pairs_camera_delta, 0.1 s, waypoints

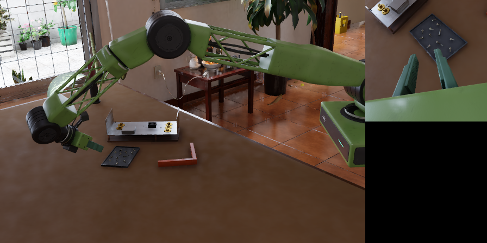R -293 91 1516, 53 33 78, 76 22 -61, 34. Base. Camera 725, -4 -92 -39

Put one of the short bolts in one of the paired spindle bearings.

position x=+11 y=+2 z=+1 rotation rx=+3.6 ry=-10.7 rz=-7.1 | base forward=+1 left=-1 turn_left=+0.0
